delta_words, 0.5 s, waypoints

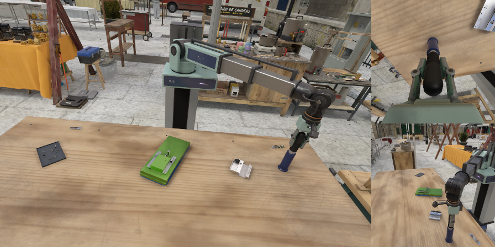R 545 519 644, -1 100 1, -96 -2 29, 32. Base. Camera 686, 4 57 82, 100 -8 0

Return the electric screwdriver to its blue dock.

R right 1 down 1 near 2 tipaway 0 open 20 B500500500
